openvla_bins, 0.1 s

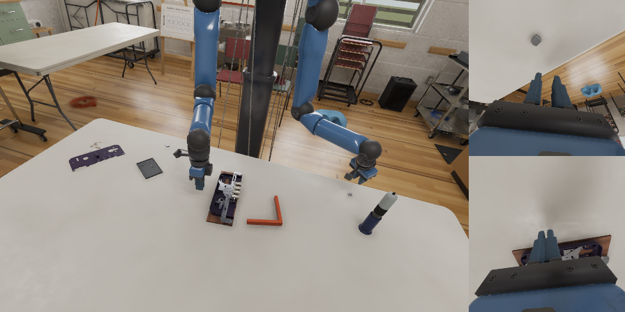R -135 117 886, -8 77 64, 17 -62 77, 5. L 546 100 990, 27 54 80, -39 -70 60, 23. Base. Camera 724, 8 -77 -64

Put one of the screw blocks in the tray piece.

128 128 128 128 128 128 20 125 129 125 125 128 142 57 128 128 128
